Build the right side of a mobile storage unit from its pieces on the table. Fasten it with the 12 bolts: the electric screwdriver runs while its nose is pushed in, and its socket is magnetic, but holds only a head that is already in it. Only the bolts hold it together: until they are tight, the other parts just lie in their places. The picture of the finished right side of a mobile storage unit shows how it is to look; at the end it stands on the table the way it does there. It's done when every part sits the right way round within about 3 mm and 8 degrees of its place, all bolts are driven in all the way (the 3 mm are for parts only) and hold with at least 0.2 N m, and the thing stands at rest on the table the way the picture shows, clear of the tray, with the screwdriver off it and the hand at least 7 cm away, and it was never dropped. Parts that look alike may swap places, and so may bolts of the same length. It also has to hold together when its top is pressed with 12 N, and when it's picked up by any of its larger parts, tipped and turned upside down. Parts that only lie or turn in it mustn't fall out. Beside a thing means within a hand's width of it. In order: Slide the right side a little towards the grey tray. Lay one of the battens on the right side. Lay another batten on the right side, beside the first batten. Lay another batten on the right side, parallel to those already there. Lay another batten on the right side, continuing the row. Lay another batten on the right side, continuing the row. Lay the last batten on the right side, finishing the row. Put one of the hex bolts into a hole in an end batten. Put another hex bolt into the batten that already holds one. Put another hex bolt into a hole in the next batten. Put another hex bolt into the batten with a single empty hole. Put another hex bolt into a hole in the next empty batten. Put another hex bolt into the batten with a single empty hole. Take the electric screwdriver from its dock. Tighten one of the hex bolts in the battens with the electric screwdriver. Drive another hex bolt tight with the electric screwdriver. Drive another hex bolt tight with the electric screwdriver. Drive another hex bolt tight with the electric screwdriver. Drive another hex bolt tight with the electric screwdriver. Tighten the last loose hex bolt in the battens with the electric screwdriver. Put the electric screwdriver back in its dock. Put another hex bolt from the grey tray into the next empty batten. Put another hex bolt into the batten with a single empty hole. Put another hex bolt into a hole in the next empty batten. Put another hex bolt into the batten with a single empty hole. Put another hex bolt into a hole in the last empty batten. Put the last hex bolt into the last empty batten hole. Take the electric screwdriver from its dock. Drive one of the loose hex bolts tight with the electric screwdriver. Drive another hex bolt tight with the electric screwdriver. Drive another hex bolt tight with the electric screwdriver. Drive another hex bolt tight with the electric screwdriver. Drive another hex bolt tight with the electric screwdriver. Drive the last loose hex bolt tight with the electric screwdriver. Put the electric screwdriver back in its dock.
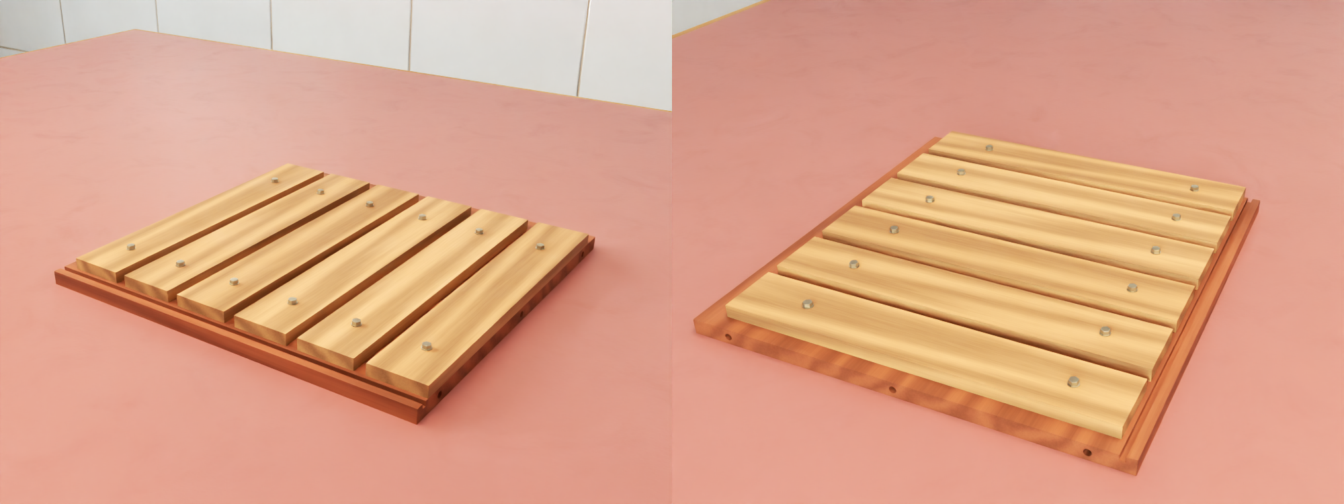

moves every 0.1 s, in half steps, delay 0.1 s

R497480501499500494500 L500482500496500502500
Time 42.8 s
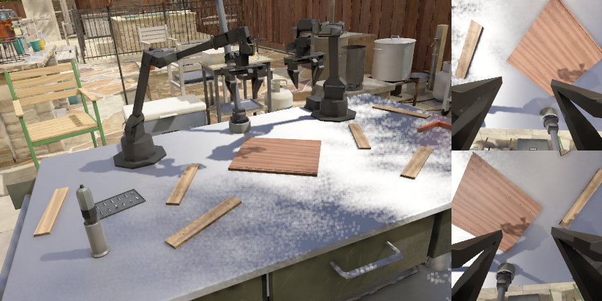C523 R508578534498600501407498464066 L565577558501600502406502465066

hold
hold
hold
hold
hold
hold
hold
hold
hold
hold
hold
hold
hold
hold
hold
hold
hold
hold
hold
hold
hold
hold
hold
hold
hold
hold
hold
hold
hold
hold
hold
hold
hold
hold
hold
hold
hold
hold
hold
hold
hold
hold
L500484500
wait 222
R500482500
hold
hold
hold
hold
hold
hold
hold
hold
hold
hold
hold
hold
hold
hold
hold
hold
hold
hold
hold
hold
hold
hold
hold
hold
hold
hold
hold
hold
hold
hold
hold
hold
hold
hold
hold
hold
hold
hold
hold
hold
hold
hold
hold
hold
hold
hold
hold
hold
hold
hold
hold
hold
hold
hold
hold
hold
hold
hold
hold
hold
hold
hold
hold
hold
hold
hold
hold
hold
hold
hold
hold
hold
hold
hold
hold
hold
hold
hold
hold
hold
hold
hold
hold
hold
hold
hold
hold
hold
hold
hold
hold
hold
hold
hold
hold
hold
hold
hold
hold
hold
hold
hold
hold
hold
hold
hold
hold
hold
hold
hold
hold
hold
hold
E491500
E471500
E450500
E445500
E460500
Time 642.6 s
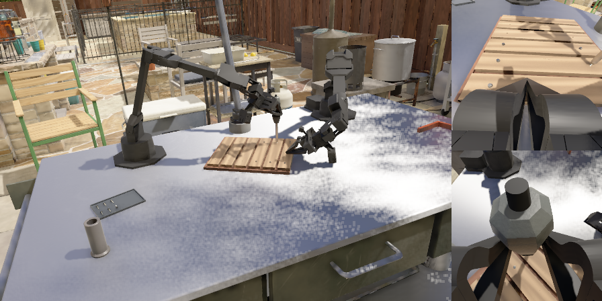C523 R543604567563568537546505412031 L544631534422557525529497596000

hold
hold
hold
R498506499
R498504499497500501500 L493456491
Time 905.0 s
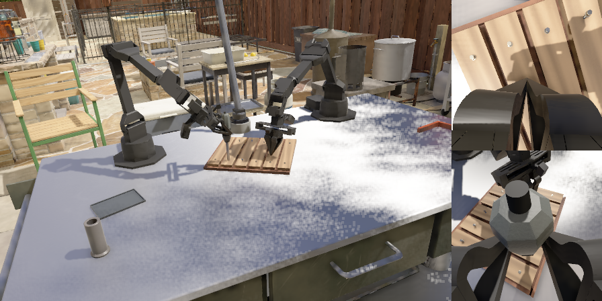C523 R494606534571569513513505401031 L531634538485597481420499561000

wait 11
R495512502499498504500
R495508502
R497504501499498502500
R498498499499500502500
R501492498500500500500
R503486497499500497500
R505482498
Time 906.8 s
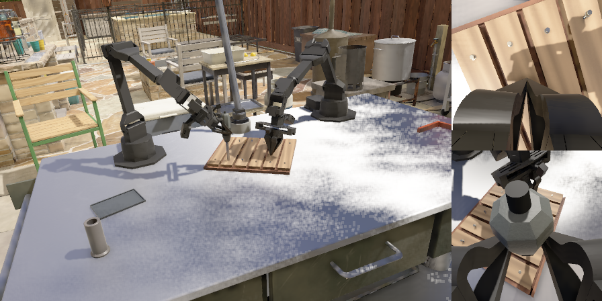C523 R494606534571569513513505401031 L531634538485597481420499561000

R506476496498502495500
R508472496
R508466494496502492500
R511460493497502490500
R511452493
R512442491495502490500
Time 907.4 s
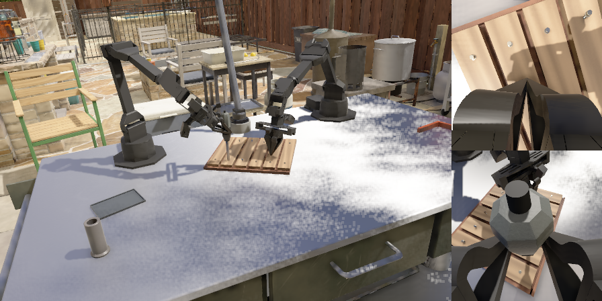C523 R494605534572569513513505401031 L531634538485597481420499561000

R515432493496500488500 L499500504
R520426492 L497494503500500500500
R536430489495498490500 L494482500497500501500
R555434483 L491468497496500505500
R571446481496498492500 L489458494494500504500
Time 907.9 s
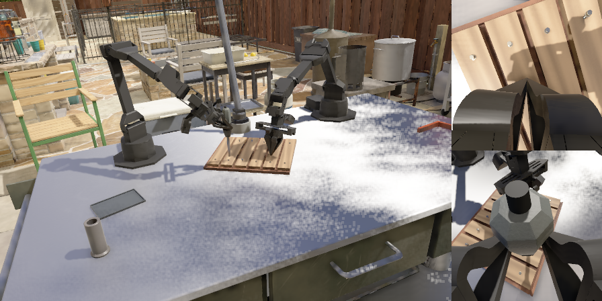C523 R495601533572568513513505401031 L531634538484597481420499561000

R579464481498498495500 L488450492494500506500
R567480484 L488446492491500507500
R549488488499498496500 L485442488
R530496494499500496500 L485442488
R514498497499500497500
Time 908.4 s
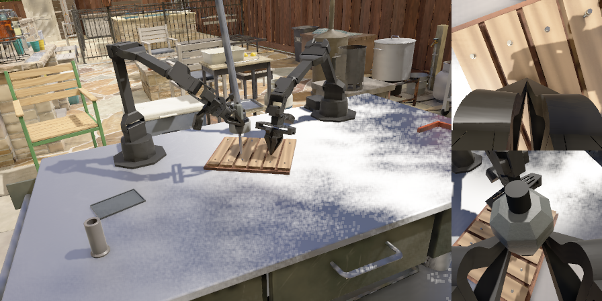C523 R506598530572568514514505401031 L531633538485597481420499561000

R509494499
R507490498498500495500
hold
hold
hold
